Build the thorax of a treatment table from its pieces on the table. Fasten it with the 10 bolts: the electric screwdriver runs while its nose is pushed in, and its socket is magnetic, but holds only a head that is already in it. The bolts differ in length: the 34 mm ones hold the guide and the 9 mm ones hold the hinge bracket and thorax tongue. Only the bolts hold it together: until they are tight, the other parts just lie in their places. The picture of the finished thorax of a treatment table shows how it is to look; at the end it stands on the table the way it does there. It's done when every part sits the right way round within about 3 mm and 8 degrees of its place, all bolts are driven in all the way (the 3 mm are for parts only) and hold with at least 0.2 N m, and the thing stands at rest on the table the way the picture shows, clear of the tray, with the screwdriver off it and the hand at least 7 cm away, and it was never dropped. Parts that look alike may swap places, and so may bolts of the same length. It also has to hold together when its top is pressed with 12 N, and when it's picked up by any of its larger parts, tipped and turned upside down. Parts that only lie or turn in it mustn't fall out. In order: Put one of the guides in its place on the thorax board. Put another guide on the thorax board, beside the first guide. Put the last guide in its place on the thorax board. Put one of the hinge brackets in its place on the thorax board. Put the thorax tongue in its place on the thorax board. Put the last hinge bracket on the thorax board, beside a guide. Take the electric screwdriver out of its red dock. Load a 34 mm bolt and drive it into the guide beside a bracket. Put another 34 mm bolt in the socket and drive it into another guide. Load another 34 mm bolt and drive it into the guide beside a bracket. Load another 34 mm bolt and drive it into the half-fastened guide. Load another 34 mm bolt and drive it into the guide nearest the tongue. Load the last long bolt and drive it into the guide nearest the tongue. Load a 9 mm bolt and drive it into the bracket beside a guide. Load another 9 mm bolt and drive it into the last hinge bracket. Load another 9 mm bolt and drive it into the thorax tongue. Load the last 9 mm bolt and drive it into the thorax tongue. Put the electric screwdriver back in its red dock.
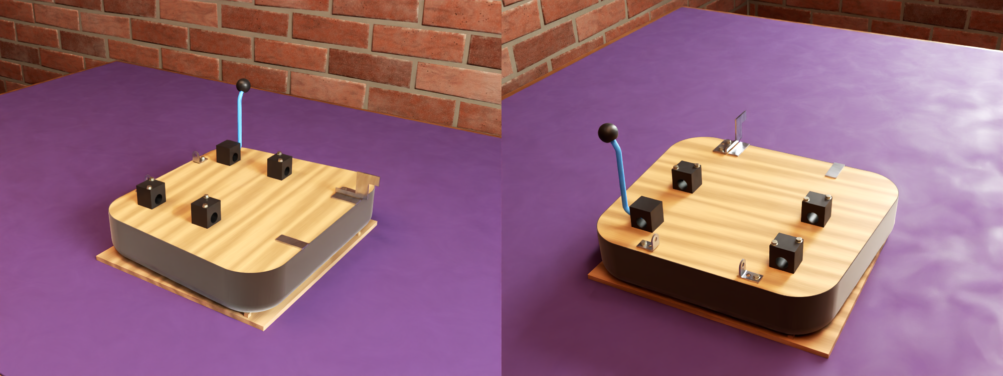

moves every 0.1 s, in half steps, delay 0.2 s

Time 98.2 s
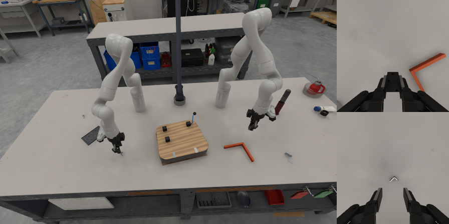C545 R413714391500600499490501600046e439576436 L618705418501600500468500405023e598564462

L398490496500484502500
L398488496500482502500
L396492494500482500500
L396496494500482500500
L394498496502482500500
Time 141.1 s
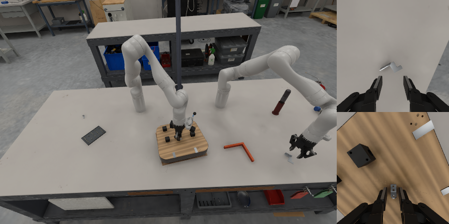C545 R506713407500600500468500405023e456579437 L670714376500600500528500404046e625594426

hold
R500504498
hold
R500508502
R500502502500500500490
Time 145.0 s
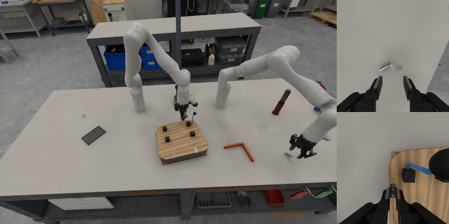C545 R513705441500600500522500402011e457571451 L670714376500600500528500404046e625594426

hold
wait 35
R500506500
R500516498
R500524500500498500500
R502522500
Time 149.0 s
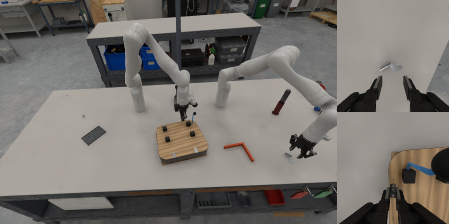C545 R513706441500600500522500402011e457571450 L670714376500600500528500404046e625594426

R504516502
R502512500
R500508500
R500508500
R500506502
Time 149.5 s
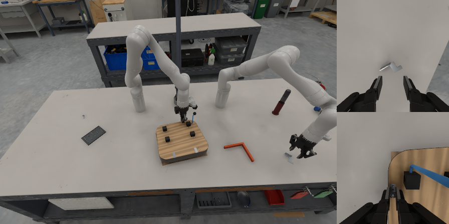C545 R513711441500600500523500403011e460573448 L670714376500600500528500404046e625594426

R500506502
R500504502
R500504502500500502500
hold
hold
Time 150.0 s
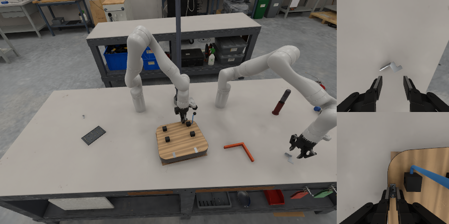C545 R514713441501600500523500403011e461574448 L670714376500600500528500404046e625594426

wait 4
R498502502
R498502502500500500515
R498500502500500500509
hold
hold
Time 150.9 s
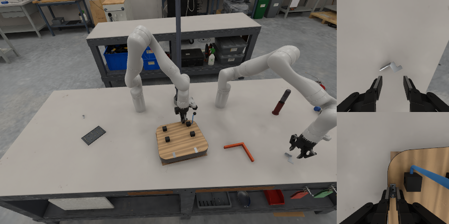C545 R514713441500600500523500403011e462574448 L670714376500600500528500404046e625594426

hold
hold
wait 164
L500500500500500500503
R500486500 L500500500500506500500
R500470498500500500525 L500502500502514498500
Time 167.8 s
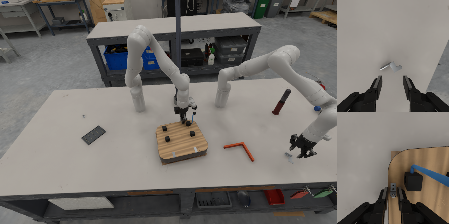C545 R513713441500600500523500403020e461574448 L670714376500600500528500404046e625594426

R490450499 L498502500504526496500
R470442503502502500500 L496502500506538497500
R443442510500506500500 L496502502506548497500
R414456518500508500500 L500500504509554495500
R399464522502508500500 L498500502508556497500
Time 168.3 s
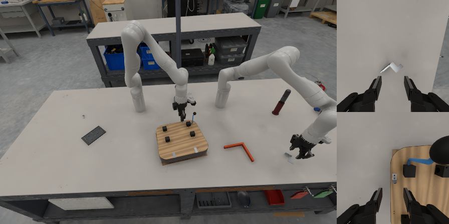C545 R511703442500600500522500403045e454569453 L670715375502600503510502401049e624595425

R398466518502510500500 L496500500510558497500
R398468514502510500500 L498504504510556497500
R400470514502510502500 L496504502512556499500
R402472517502512502500 L498502502512554499500
R406474521502514500500 L498502502512550499500
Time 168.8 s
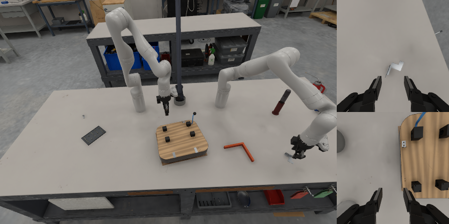C545 R486693446501600500515499401045e434559473 L669715376508599509460511409049e624595425

R404478521500516500500 L496502502512550499500
R398484518500518502500 L496502502512552501500
R394488520502520502500 L498500500514552501500
R391492522502522500500 L500502502516552502500
R391496524502526500500 L496502502516554504500
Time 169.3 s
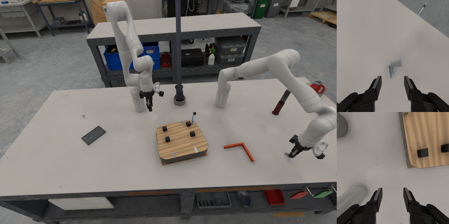C545 R457686452500600499500499400045e428556504 L668715376514598515419520444049e624596424

R391500522502528502500 L498502504516556504500
R394500518500530502500 L500502502518554506500
R394498520500532504500 L498502502520554506500
R393498524502534504500 L498502502520554506500
R393498524502536502500e524498482 L498502502518554506500
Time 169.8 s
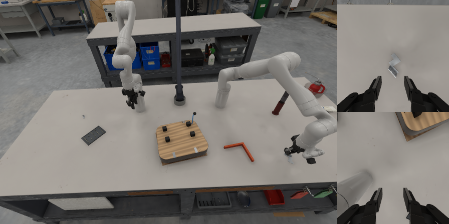C545 R429685457502600499475500403045e434559521 L668716377520596521403522494049e625599422

R392498520502540502500 L498502502519552508500
R388498517502542504500 L498502502521552508500
R386500517502544504500 L498502502521550508500
R386502517502546504500 L498502504519548508500
R388506519502548502500 L500506502517540508500
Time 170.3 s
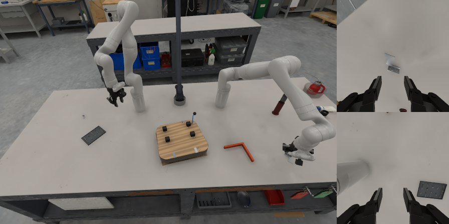C545 R401685463502600499444500417045e438558516 L667716378526593527411512544049e626602420

R388506519502550502500 L502518504514530505500
R388512519502550502500 L502526504510518503500
R388520517502552502500 L502524504504508502500
R390532519502554502500 L500516500
R395540522502556502500 L502506502
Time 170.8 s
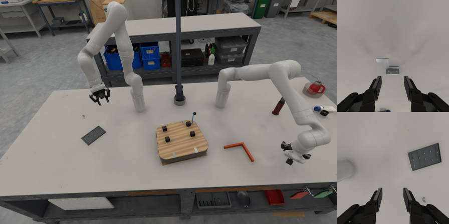C545 R372687468501600499413501450045e428556497 L667720379530590531427500568049e626605418

R401546523502556502500
R404550521500556502500
R406554521500556502500
R408556521500556502500
R410552521500556502500
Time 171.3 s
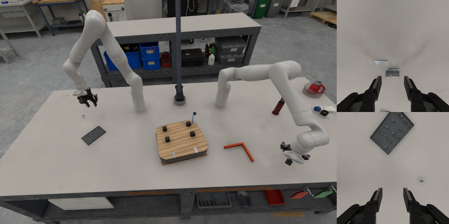C545 R348697473501600500400501494045e404561477 L667722379529591531427500569049e627606418

R412548520500554502500
R422544515500546502500
R437540510500538502500
R453530507498530502500
R469518505498520502500
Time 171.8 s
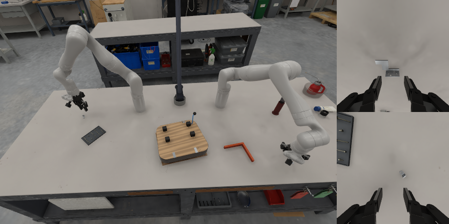C545 R325710478501600501409500542045e379574466 L667722379529591531427500568049e627606418

R484508502500510502500
hold
hold
hold
hold
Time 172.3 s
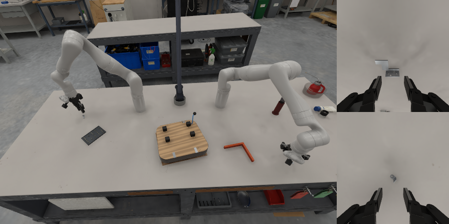C545 R318715480500600500417500556045e372580464 L667722379529591531427500568049e627606418

hold
R500502500
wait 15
L500502500
L502510502
L504518504
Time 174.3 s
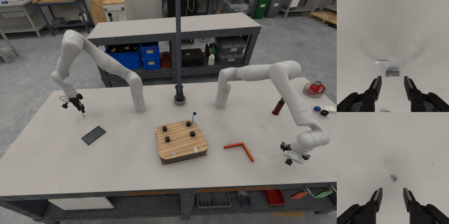C545 R318715480500600500417500556045e372580464 L667722379529591531427500568049e627606418

L505522507
L506522505
L504520502
L502516500
hold
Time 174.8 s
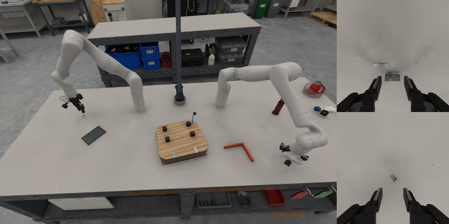C545 R318715480500600500417500556045e372580464 L668726380529591531427500568049e628608417

L500502500
hold
hold
hold
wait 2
L500500500500500500478
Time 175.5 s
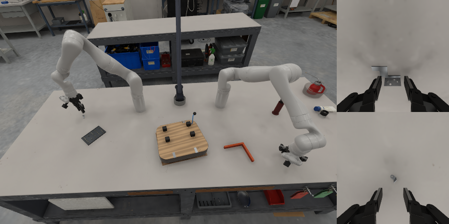C545 R318715480500600500417500556045e372580464 L668728380529591531427500568049e628609416

hold
hold
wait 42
L500498500
L500486500
L500472502498498500500
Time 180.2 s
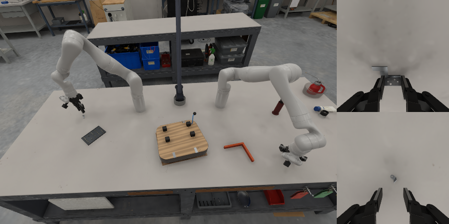C545 R318715480500600500417500556045e372580464 L668728380529591531427500568035e628609416

L495464510490488497500
L488468525480476496500
L482482538472464495500
L480494544466458497500
L476506542464462502500e508434565
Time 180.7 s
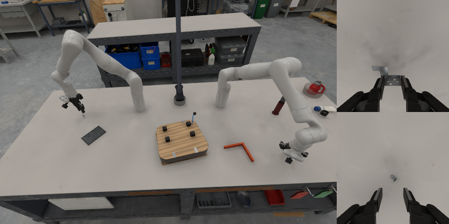C545 R318715480500600500417500556045e372580464 L667723381529592528423504564035e627601421

L479506534463472506500
L481502526463478508500
L482504518465486511500
L487502513463492512500
L489502511463496512500
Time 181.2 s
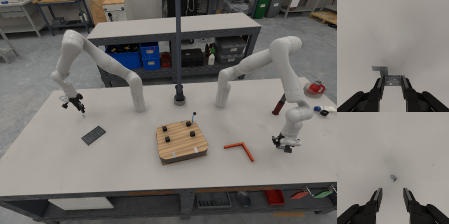C545 R318715480500600500417500556045e372580464 L662722391522597507407518533035e627585437

L491500511463498512500
L491500511462500514500
L493500511460502514500
L491500509458502516500
L491502509458502516500
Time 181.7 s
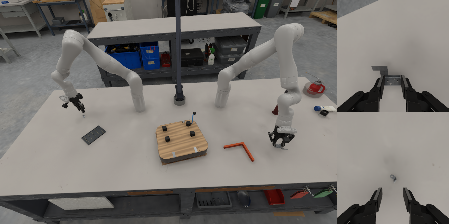C545 R318715480500600500417500556045e372580464 L658723395511596473403517520035e638578454

L491502509458502516500
L491502509456502518500e633582617
L491500511452502519500
L489500511450502519500
L489500511450502519500
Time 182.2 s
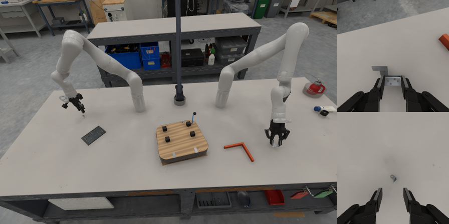C545 R318715480500600500417500556045e372580464 L656723398500583444402511516035e667588479

L491504509456502518500
L495512508462502514500
L498518504473502507500
L500522502
L500516502496500502500
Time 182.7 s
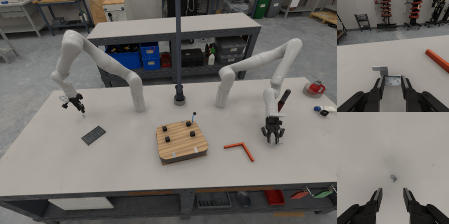C545 R318715480500600500417500556045e372580464 L653723401488551415401501515035e693626515

L500510500
L502504500
hold
hold
hold
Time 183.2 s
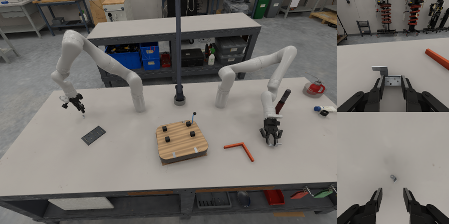C545 R318715480500600500417500556045e372580464 L653727402487545412401500515035e695638521

hold
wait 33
L500506500
L500512500
L500514500
L500510500
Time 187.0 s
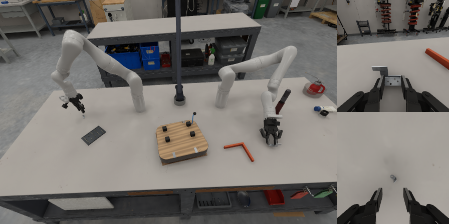C545 R318715480500600500417500556045e372580464 L653727401487545412401500515035e695638521

hold
hold
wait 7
L500502502502500500514
hold
hold
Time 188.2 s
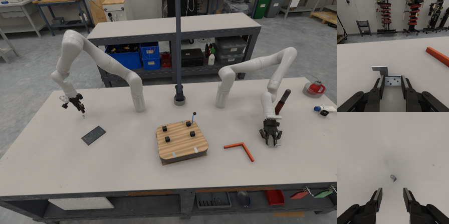C545 R318715480500600500417500556045e372580464 L653729401487545412401500515035e696640521

hold
hold
hold
hold
hold
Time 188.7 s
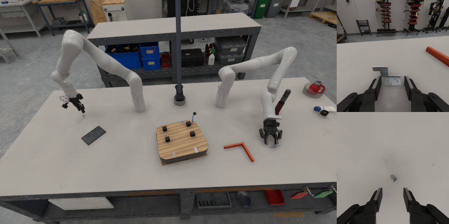C545 R318715480500600500417500556045e372580464 L653729402487545412401500515049e695639521

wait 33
L500490504
L501478510500500498500
L503466510505504490500
L504464502512512479500
L503468492519520468500
L504480484524524460500
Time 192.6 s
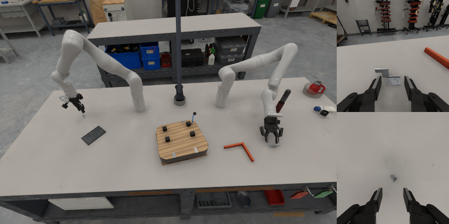C545 R318715480500600500417500556045e372580464 L654725403487547413401502515049e694633521

L504488482526528458500
L504490484528530459466
L505492488530532461500
L503494490530534463500
L505496494527536467500
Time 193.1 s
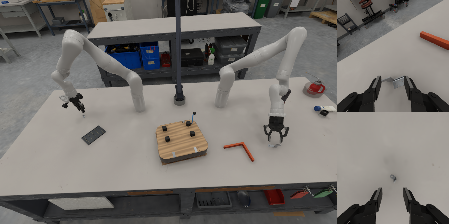C545 R318715480500600500417500556045e372579464 L654720400489570430415531544048e680600498

L503494494527536468500
L504496496529536471500e471476465
L499496494529540475500e476484457
L498498496528540477500
L499496494528540479500e494504459
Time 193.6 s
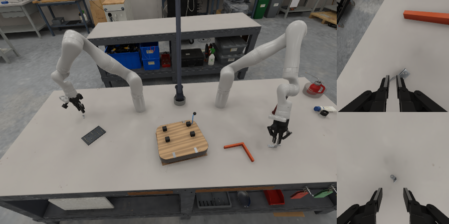C545 R318715480500600500417500556045e372580464 L656719398493588453446537576015e668588486

L499496494528538481500
L502498496528538485500
L499500494529542487500
L503500494529542489500
L499500494529540491500
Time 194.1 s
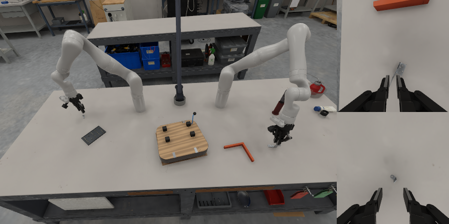C545 R318715480500600500417500556045e372580464 L656718397497597478483522596015e666589476

L502508498525534492500
L500522498518526496500
L504530500510514497500
L500526500
L500514500
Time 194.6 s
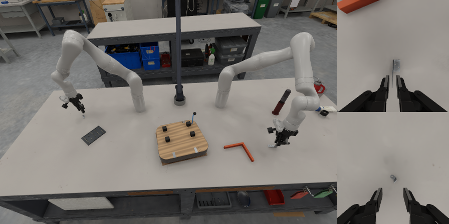C545 R318715480500600500417500556045e372580464 L656720397500600499514501599015e667596463

hold
hold
hold
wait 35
L500506500
L498516500
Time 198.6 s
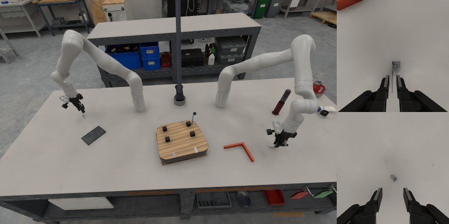C545 R318715480500600500417500556045e372580464 L656722397501600499515501599015e668598460

L496524500
L496526500
L498524500500500500500
L498522502
L500514502
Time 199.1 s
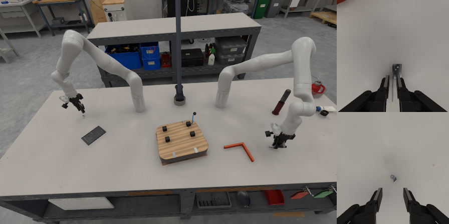C545 R318715480500600500417500556045e372580464 L656727396501600499515501599015e668600458

L500500500
hold
hold
hold
hold
hold
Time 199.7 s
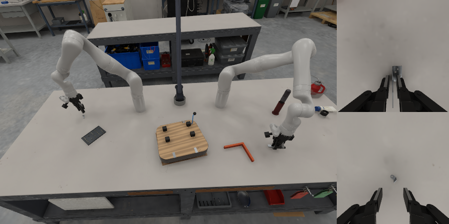C545 R318715480500600500417500556045e372580464 L655729397500600500515500599015e669601457

hold
hold
hold
hold
hold
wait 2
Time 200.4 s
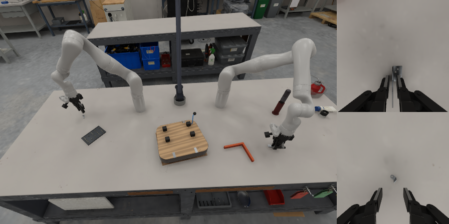C545 R318715480500600500417500556045e372580464 L655729397501600500515500599015e669601457

hold
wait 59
L500498500
L500496500
hold
hold
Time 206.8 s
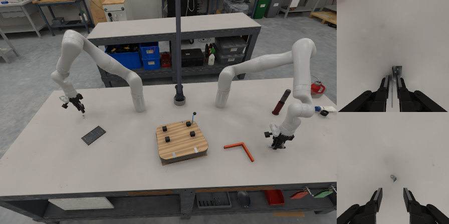C545 R318715480500600500417500556045e372580464 L655729397500600500515500599015e669601457

L500500500500500500485
hold
hold
hold
hold
hold
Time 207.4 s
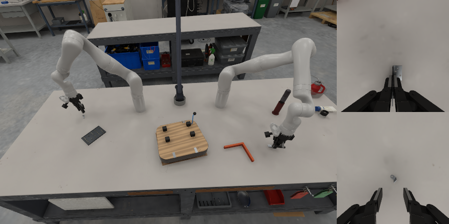C545 R318715480500600500417500556045e372580464 L655728397501600499515501599001e669600458

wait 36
L500494500
L498480502
L488464499500504500500
L466456497500510500500
L438460492502518500500
L411472487502524500500
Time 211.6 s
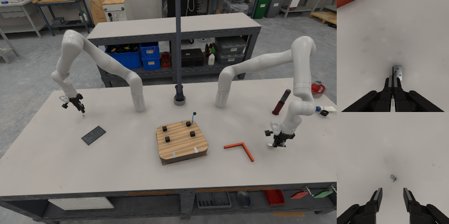C545 R318715480500600500417500556045e372580464 L655725397500600499516501599001e667598459

L397484486500528500500
L395486484500530500500
L395484484500530500500e464494460
L395482486500528500500
L395484488500528500500
